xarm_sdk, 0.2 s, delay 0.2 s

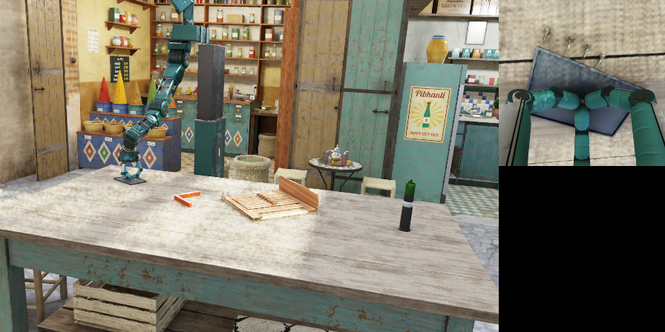R 159 412 10, -5 -5 -100, -84 54 2, 9, tips 0 -13 136, 12 7 137, -11 6 136. Base. Camera -913 2293 605, 23 -95 -23, -97 -25 5
arm.set_servo_cartesian([158.5, 411.8, 10.3, 179.1, -4.1, -122.6])
arm.set_gripper_position(53)
arm.move_thumb(0.0, -12.7, 136.4)
arm.move_index(11.6, 6.7, 137.0)
arm.move_middle(-11.0, 6.4, 136.2)
base.move(0.0, 0.0, 0.0)

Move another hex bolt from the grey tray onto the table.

arm.set_servo_cartesian([158.1, 411.8, -0.9, 179.1, -4.0, -122.5])
arm.set_gripper_position(54)
arm.move_thumb(0.0, -12.4, 135.8)
arm.move_index(12.0, 6.2, 136.9)
arm.move_middle(-11.1, 6.4, 136.1)
base.move(-0.2, 0.0, 0.0)
